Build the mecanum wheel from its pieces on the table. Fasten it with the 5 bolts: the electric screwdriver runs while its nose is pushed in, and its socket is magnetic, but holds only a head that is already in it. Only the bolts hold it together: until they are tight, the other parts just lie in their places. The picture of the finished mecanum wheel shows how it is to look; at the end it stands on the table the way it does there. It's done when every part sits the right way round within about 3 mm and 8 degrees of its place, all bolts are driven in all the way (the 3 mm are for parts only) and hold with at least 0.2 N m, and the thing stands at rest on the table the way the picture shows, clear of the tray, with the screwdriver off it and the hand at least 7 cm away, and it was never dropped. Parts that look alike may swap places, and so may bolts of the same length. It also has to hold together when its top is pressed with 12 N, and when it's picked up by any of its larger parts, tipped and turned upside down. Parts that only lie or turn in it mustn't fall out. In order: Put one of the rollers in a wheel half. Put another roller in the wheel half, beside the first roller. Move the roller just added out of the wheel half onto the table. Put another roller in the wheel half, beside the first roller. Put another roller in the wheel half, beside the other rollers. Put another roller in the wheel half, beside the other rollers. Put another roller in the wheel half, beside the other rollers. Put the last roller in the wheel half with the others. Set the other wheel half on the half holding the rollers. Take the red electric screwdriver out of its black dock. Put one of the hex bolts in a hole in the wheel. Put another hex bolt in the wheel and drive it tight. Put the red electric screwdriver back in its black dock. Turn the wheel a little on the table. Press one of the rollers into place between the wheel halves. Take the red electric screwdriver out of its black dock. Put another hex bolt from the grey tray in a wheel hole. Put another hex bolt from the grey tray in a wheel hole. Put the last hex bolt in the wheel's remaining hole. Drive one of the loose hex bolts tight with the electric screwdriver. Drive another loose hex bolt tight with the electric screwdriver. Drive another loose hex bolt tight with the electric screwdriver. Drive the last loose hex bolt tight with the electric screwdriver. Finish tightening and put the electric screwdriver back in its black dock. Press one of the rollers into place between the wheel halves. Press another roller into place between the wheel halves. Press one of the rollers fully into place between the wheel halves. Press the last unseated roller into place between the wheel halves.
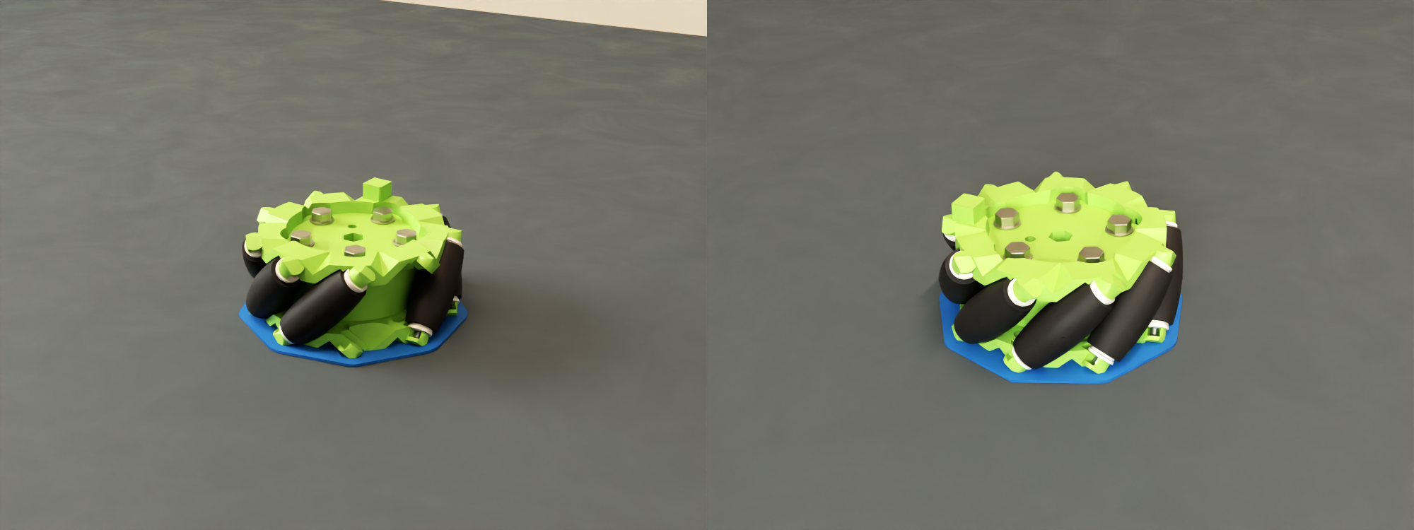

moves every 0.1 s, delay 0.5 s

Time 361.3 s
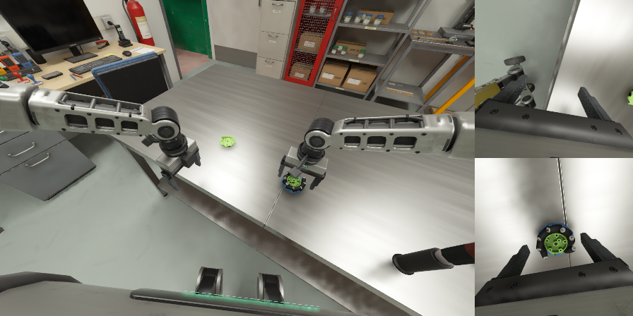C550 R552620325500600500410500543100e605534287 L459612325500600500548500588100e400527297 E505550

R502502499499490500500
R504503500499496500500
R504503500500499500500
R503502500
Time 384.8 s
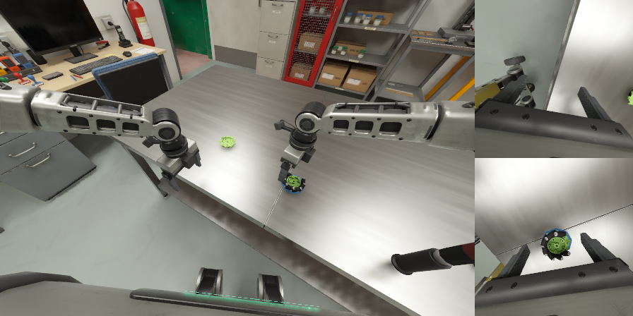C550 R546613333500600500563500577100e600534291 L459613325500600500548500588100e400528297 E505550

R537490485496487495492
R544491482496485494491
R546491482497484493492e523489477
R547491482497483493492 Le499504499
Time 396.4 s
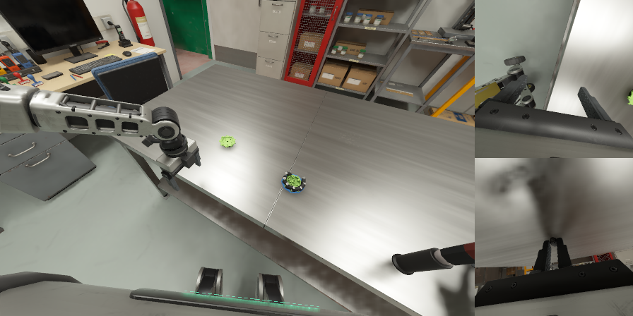C550 R661624264537571560415500552013e613541182 L459612325500600500548500588100e400528297 E505550

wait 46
R500497500
R499493500
R499487501
R498481502499501500500
R496476507498503501500
R493473513498505502500
R490473521496508503500
R487473528495511504500
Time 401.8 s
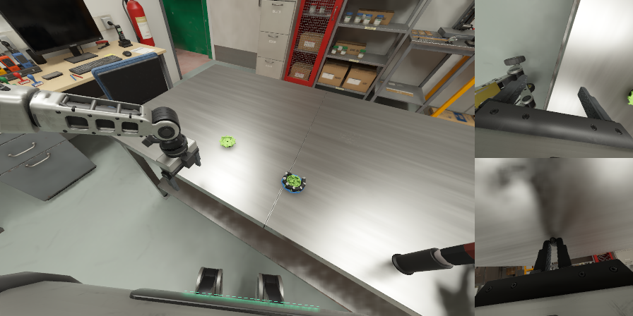C550 R661623264537571560415500552013e613540182 L459612325500600500548500588100e400528297 E505550

R484474532494513505500
R483476533494514505500
R481478533494514506500
R477481533494514506500e524500542
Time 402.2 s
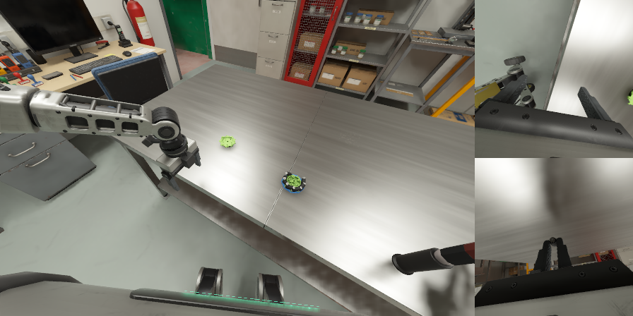C550 R659613267538573557417500555013e613535180 L459613325500600500548500588100e400528297 E505550

R472486531494514506500
R469490529495514507500
R465496527495514507500e517490552
R463499526495514507500
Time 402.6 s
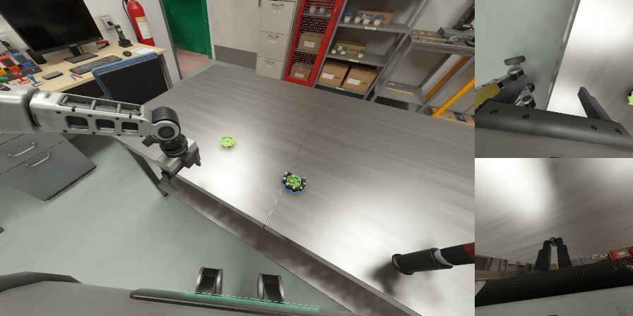C550 R653602280542579544428500570013e619537188 L459612325500600500548500588100e400528297 E505550

R461501524496513507500e509485555
R458503522497513508500
R457506521497514509500e499487552
R457508521497514509500
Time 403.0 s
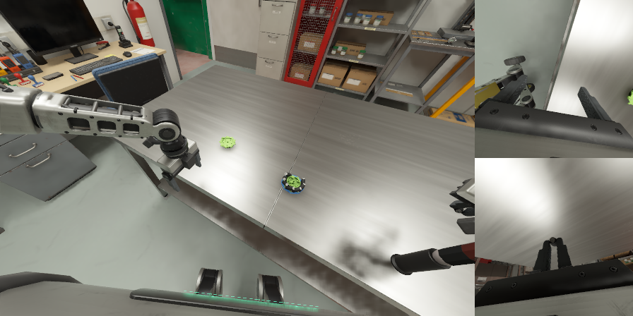C550 R641597294542586528444500583013e628536208 L459614325500600500548500588100e400529297 E505550

R456510521498514508500
R456509520498514508500
R456509520499514509500
R457509520499514509500
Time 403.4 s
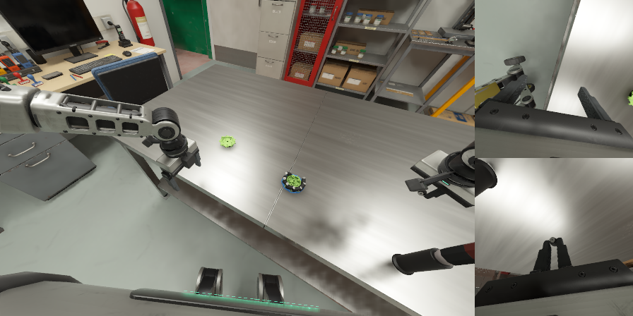C550 R622596305536592513464500593013e632527237 L459612325500600500548500588100e400528297 E505550

R457509521500514509500
R457509521500514509500
R456509520501513509500
R455508520501513509500
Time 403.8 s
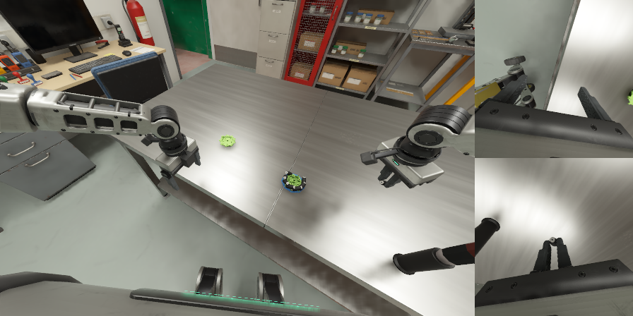C550 R605599313528596504482501598013e628523254 L459612325500600500548500588100e400528297 E505550

R455508521502514508500
R456509522502514508500
R461511520502512508500
R468514516502509506500e482509517
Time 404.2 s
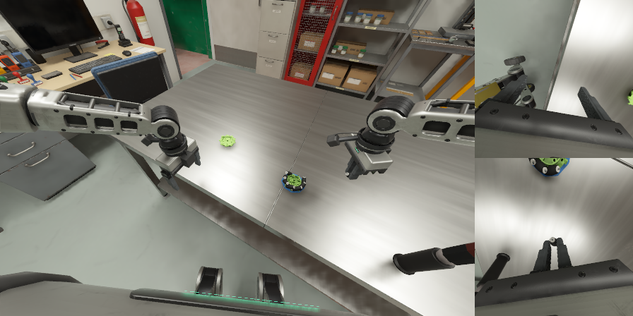C550 R587602322515599498503501600013e620524269 L459612325500600500548500588100e400528297 E505550

R478517511501507504500
R487519506501504503500
R495520502
R499515500
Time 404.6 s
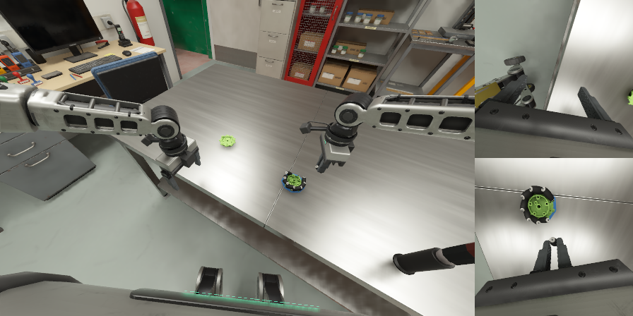C550 R565607331502600498526501597013e610529283 L459612325500600500548500588100e400528297 E505550

R501511499
R500506500
R500503500
hold
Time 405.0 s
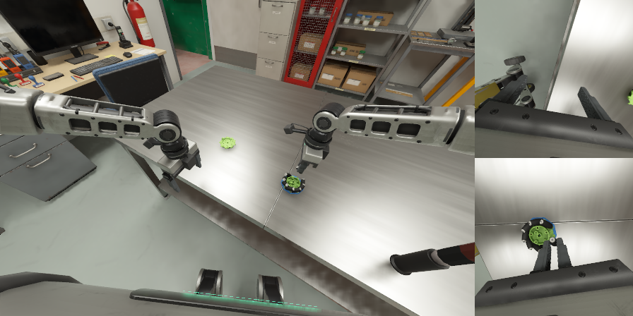C550 R557616335496600500534502594013e605535287 L459614325500600500548500588100e400529297 E505550

R500500500
hold
hold
hold
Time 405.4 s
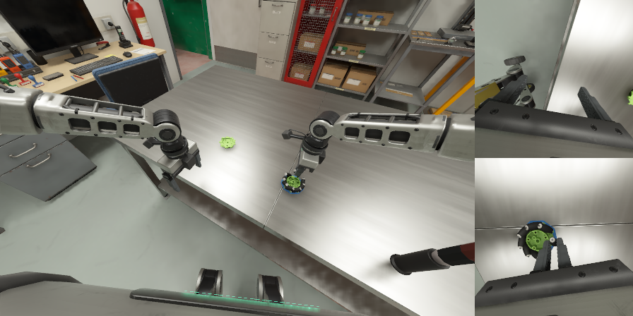C550 R557621335496600500534501594013e604537287 L459614325500600500548500588100e400529297 E505550

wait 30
R499501500501500500500
R498502500
R499503500
R499503500
R499503500
R499503500
